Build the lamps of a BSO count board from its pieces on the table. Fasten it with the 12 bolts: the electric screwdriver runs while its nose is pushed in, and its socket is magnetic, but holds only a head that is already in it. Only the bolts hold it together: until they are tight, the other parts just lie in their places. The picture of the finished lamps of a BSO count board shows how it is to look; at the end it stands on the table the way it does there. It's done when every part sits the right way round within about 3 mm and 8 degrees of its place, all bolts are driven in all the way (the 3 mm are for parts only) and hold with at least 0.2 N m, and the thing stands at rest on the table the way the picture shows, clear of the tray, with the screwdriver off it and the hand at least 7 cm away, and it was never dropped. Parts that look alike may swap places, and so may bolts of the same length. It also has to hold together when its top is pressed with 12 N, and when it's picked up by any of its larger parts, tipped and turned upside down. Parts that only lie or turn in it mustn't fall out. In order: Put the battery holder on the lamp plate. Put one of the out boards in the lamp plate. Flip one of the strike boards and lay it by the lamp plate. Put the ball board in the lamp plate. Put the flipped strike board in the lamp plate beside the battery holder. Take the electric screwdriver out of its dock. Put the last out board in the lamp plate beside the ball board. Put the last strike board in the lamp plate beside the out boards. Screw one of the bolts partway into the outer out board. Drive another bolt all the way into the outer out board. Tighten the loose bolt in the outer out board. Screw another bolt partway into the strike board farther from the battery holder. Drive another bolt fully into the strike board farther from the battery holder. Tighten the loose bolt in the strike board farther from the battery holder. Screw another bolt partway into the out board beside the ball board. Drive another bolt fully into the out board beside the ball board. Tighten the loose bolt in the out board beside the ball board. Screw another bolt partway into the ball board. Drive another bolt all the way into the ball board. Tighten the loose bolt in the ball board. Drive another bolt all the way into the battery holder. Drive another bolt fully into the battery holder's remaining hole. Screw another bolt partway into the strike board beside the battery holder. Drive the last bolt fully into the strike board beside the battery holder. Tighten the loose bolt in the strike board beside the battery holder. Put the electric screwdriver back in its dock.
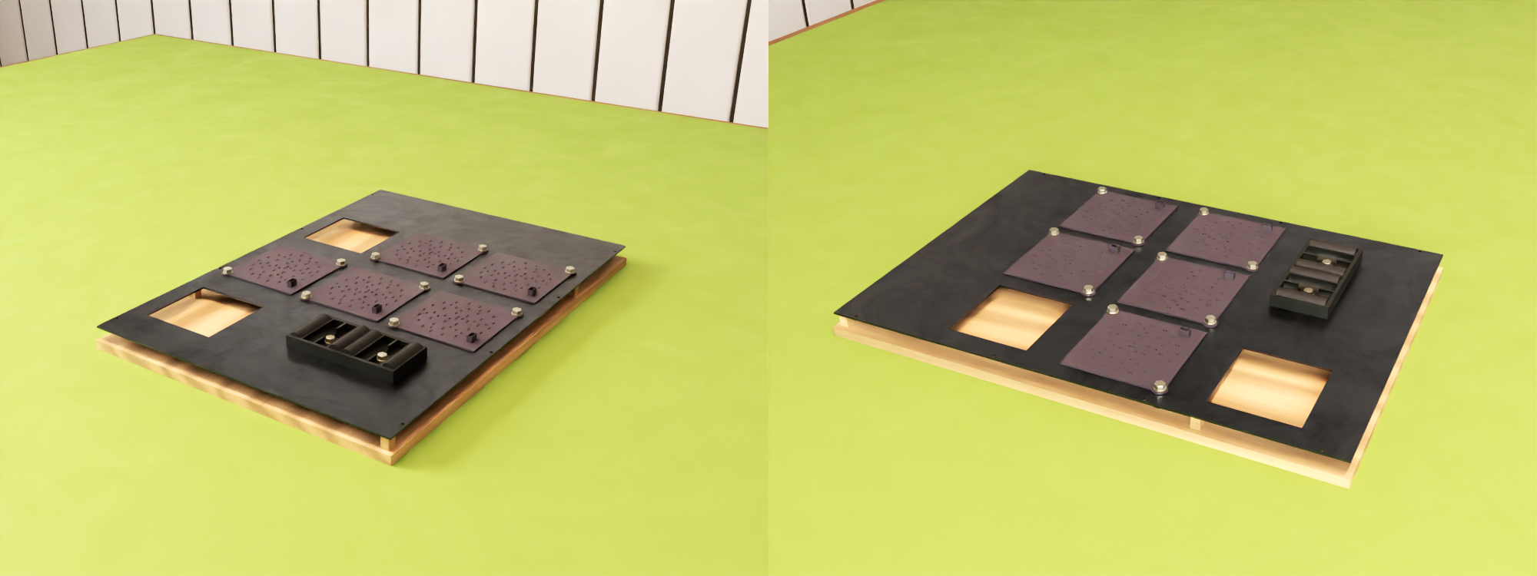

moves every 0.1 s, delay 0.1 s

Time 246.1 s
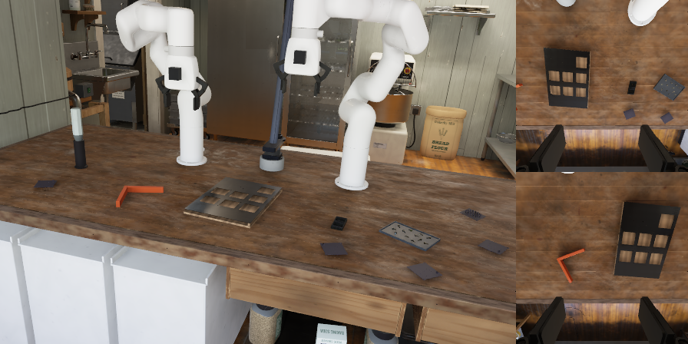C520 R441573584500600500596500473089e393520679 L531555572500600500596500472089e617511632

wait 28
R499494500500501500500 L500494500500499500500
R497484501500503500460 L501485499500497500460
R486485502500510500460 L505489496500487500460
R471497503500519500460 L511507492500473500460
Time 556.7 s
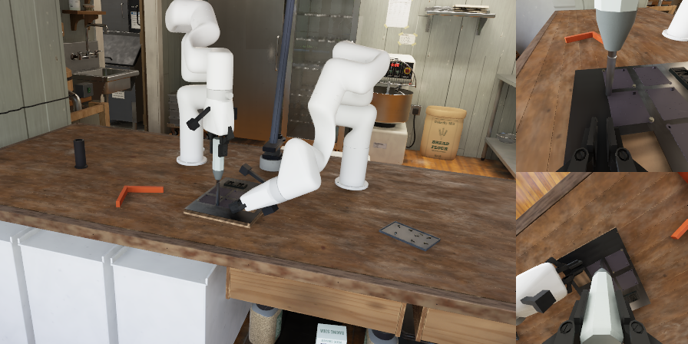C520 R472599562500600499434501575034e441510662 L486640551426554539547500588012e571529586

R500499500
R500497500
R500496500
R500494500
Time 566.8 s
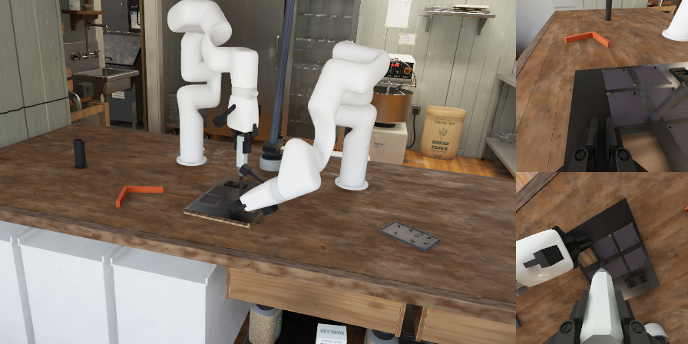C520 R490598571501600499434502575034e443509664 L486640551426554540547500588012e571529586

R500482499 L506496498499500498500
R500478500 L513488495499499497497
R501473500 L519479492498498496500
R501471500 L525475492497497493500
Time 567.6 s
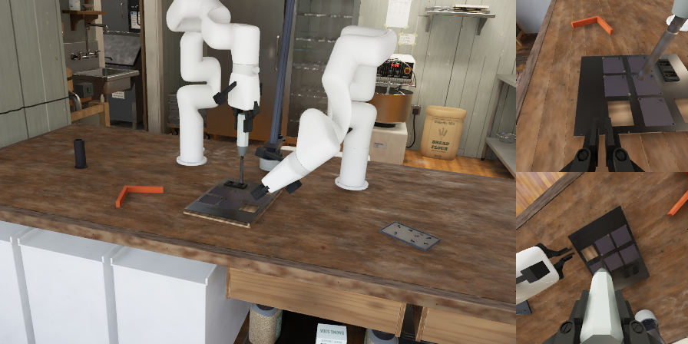C520 R490580571500600499434501575034e441509666 L508624546439575524536499593008e581513607

L547478492494485479500
L549483492496483479500
L552487492497479479500
L553492492499476480500
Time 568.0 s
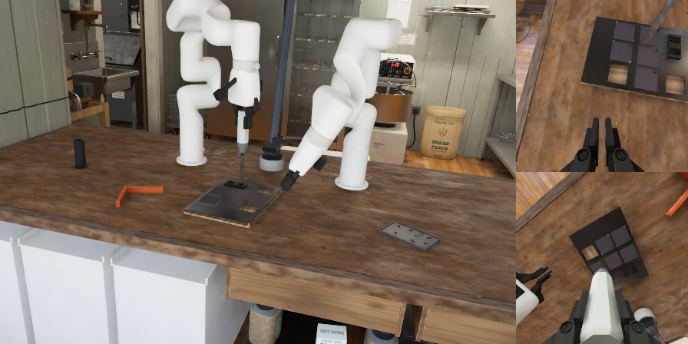C520 R490579571500600499434501575034e441509666 L529615542460592505510499600008e590508624

L554497492501473480500
L554499492503470481500
L554500493504466483500
L552500493505465486500
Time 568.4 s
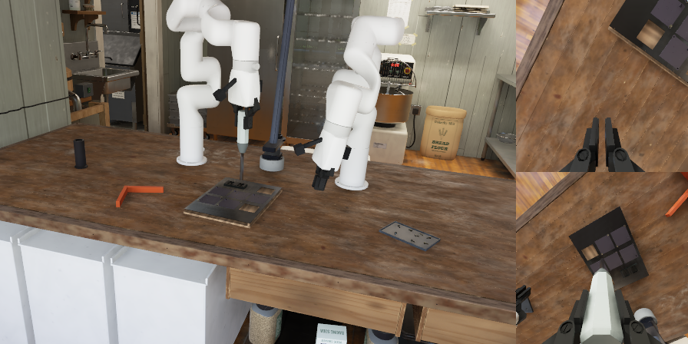C520 R490579571500600499434501575034e441509666 L553614539486599496465499594008e593508631

L548501494507465488500
L546500493507464490500
L542500494507464492500
L542501494508462494500
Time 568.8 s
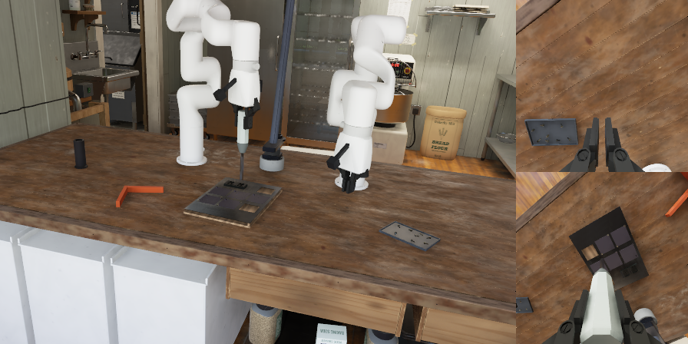C520 R490579571500600499434501575034e441509666 L573614536501600503421499562008e593508629

L539502495508463495500
L539503495507463497500
L537504495506463498500
L536507496505462499500
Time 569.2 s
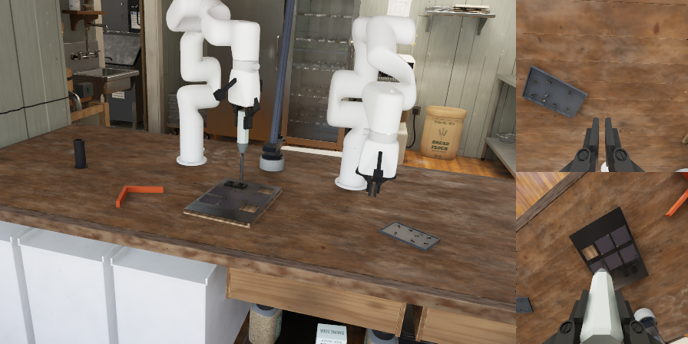C520 R490579571500600499434501575034e441509666 L590616534500599514400499510008e594508622

L532509496505463500500
L532510495504463501500
L532512495503462501500
L530513495502463501500
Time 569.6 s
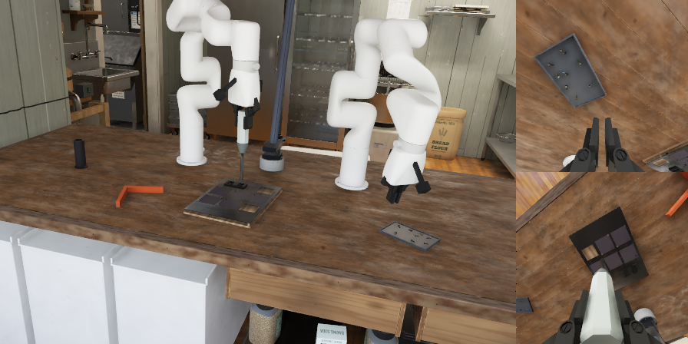C520 R490579571500600499434501575034e441509666 L604620532490598518411499454008e596510615

L528515495502464501500
L529516495501463501500
L529517496501462501500
L527518496500463501500
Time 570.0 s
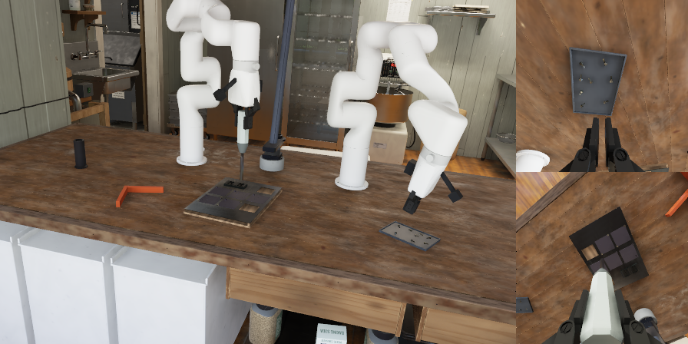C520 R490579571500600499434501575034e441509666 L616627530480597512450500414008e599512609

L524521496500467501500
L520522497500473501500
L514521498500481500500
L508518498500489500500
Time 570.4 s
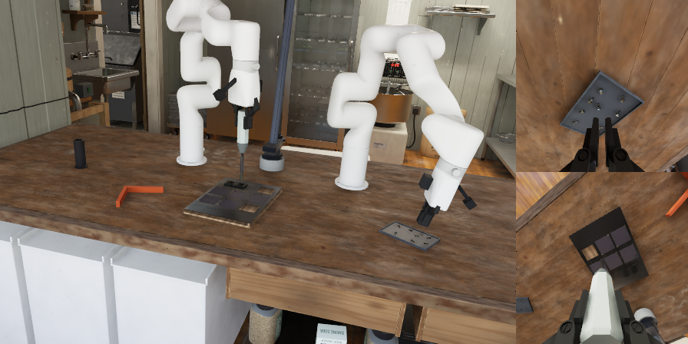C520 R490579571500600499434501575034e441509666 L625636529476597503489501401008e601514603

L503514499499495500500
L502509500
L500504500
hold
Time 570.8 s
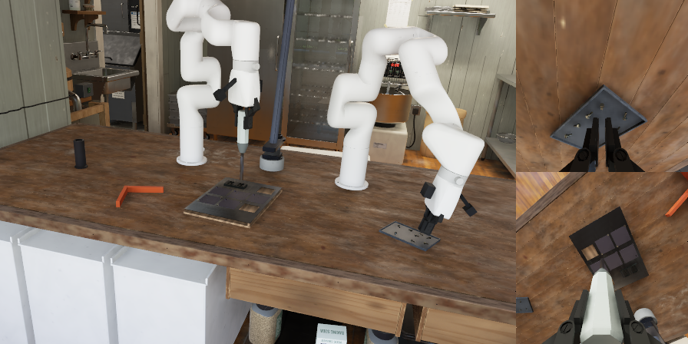C520 R490579571500600499434501575034e441509666 L626640529475597502494500400008e602515600

hold
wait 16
L501502500
L501505500
L502506500
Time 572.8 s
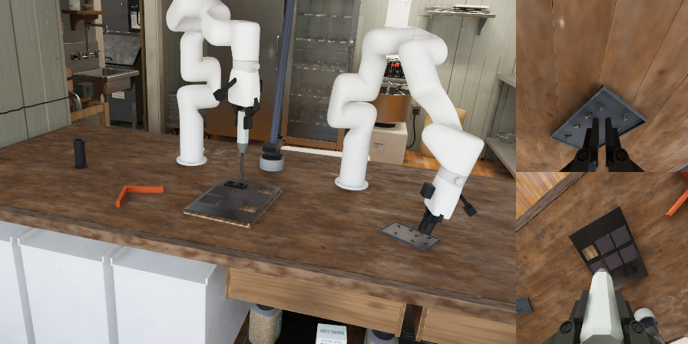C520 R490579571500600499434501575034e441509666 L626641529476597502493500400008e602516600

L501505500
L501504501
L499504501
L500503500
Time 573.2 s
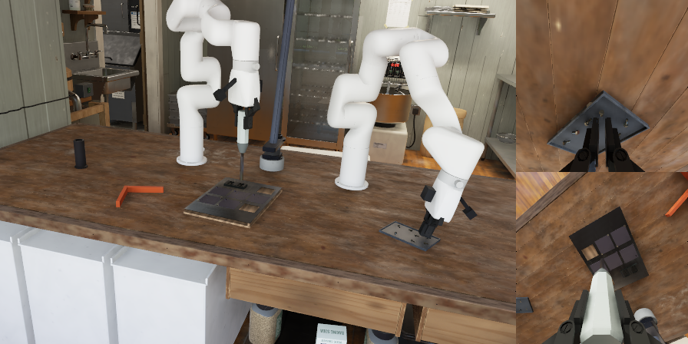C520 R490579571500600499434501575034e441509666 L626643529476597502493500400008e602516598

L500502500
L500502500
L500503500
L500503500
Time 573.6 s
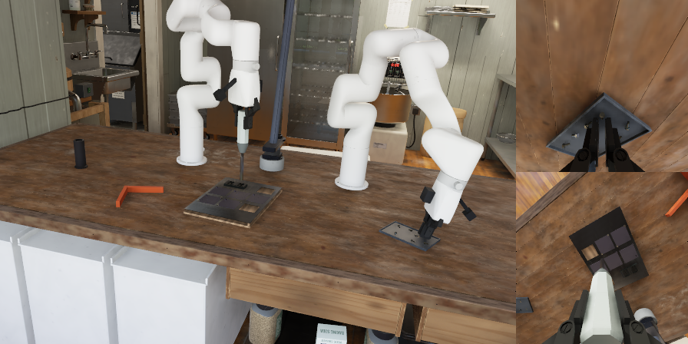C520 R490579571500600499434501575034e441509666 L626644529476597502493500400008e602517598

L500500500
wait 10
L501501500
hold
hold
hold
hold
hold
hold
hold
L500501500
hold
hold
L500502500
L500502500500500500495
hold
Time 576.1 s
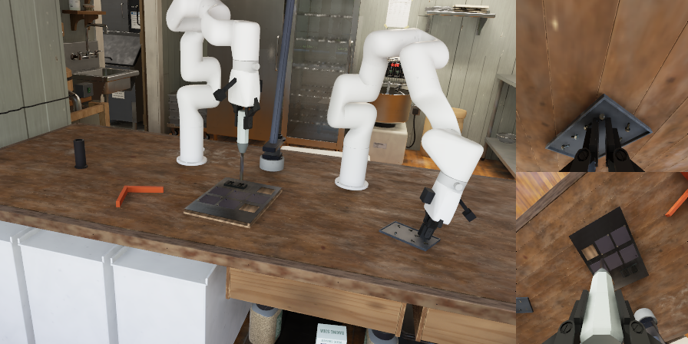C520 R490579571500600499434501575034e441509666 L626644529476597502494500400008e602517598

hold
hold
L500499500
hold
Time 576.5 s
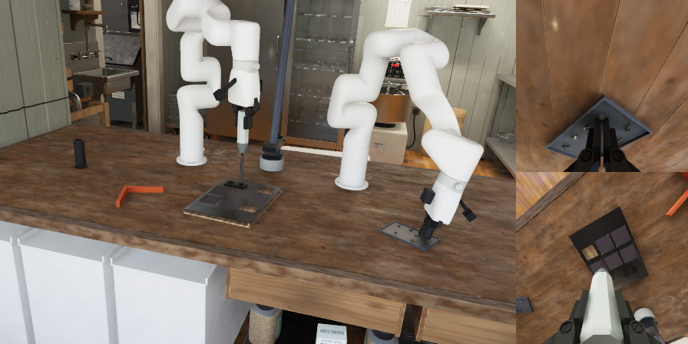C520 R490579571500600499434501575034e441509666 L626644529476597502494500400002e602517598

L500502500
hold
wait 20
R498499502 L499499500501501500500
R493499508 L496490500501503500500
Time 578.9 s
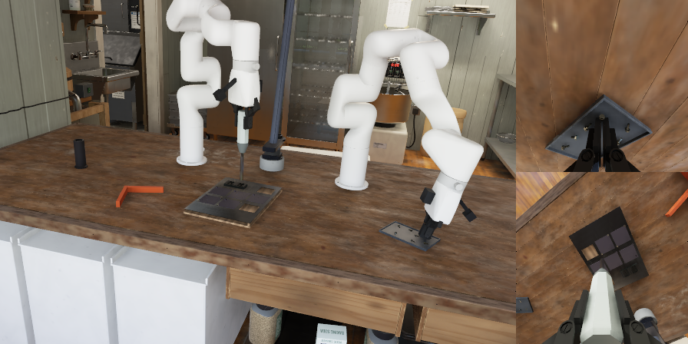C520 R490579571500600499434501575034e441509667 L627644529476597502493500400002e602517597

R487498514 L492480499500508500500
R482498520 L486472498499517499500
R480499522 L478473500500526499500
R482499519 L471474498500532499500
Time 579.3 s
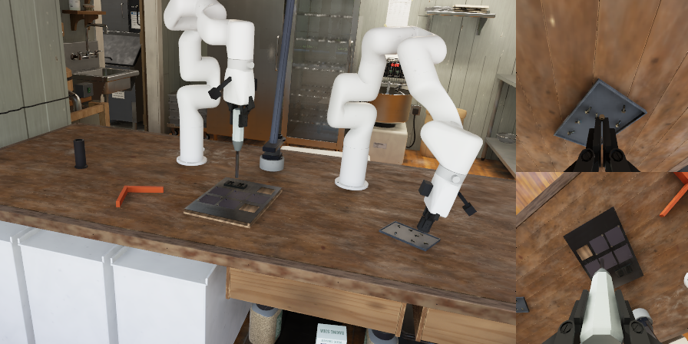C520 R483579578501600499434501575034e435508675 L622636528477597506475500403002e600514604

R486498514 L470477499500535499500
R491499509 L468479498500536500500
R496499505 L470481498499535499500
L469483500499535499500
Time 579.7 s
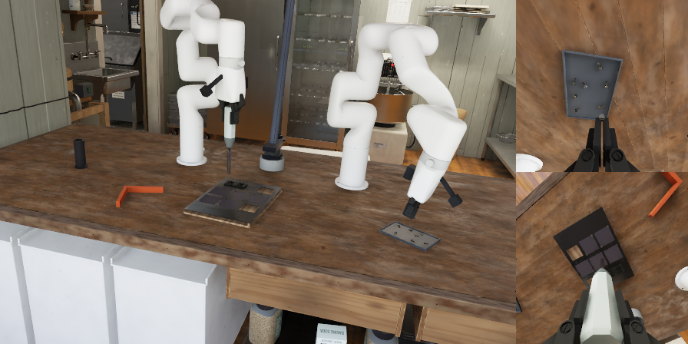C520 R478579583500600499434501575034e433508680 L609626528484598515430500429002e597512608

L469484500498535499500
L468486500498535499500
R500499500 L466487501497536499500
L465488501496536499500
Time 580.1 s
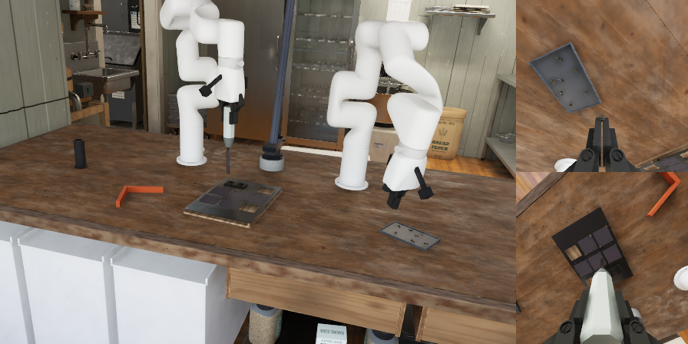C520 R478579583500600499434501575034e432508680 L595619528495598518403499475002e594510613

L465490503496536500500
L464493504495535501500
L464495504494534502500
L462496505494535503500
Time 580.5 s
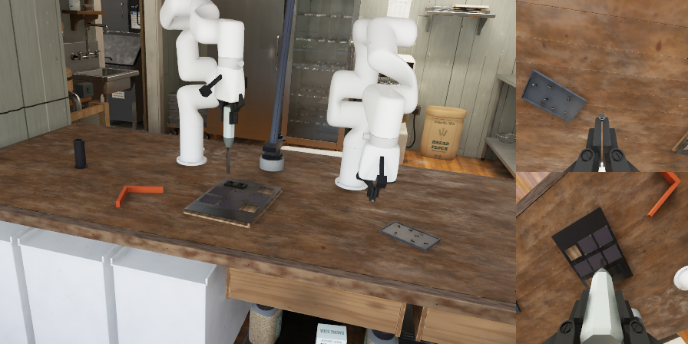C520 R478579583500600499434501575034e432508680 L580615529502599511404499529002e592509619

L462499507494535503500
L461500508493534505500
L458501509493535507500
L459500510494533508500
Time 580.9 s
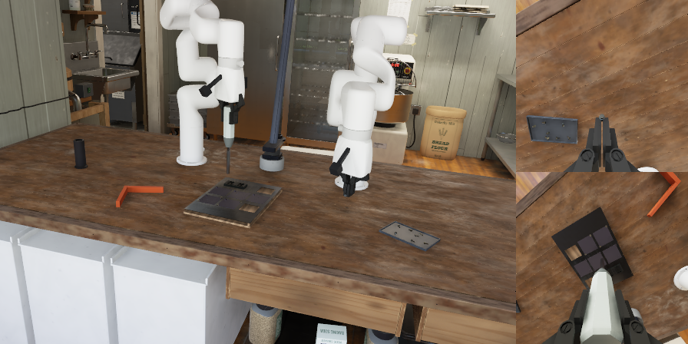C520 R478579583500600499434501575034e432508680 L562615532499600501432499574002e591508624

L456501514495533510500
L453500516495533513500
L454500518496532515500
L451499520497531517500
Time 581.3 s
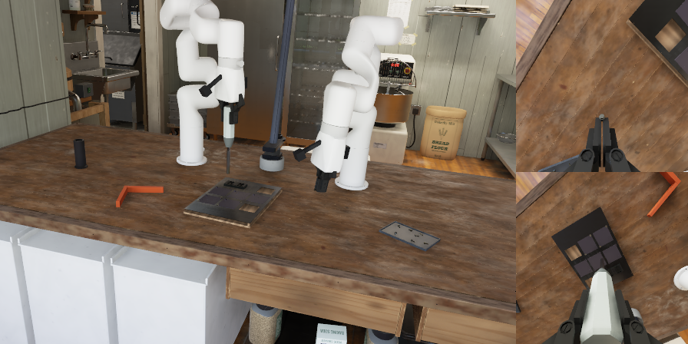C520 R478579583500600499434501575034e432508680 L543615538482598498477498597002e591508627

L450500522499529518500
L450504526501527520500
L452508528503524521500
L456512528506520521500
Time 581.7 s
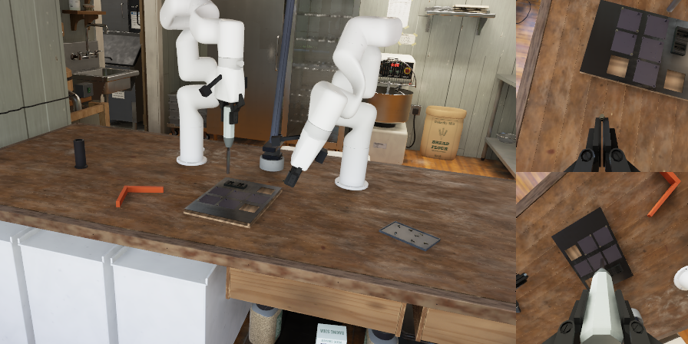C520 R478579583500600499434501575034e432508680 L521616549458590509520499598002e588508623

L457515528507517521500
L458519530508515521500
L461521530509512520500
L463523530510510520500
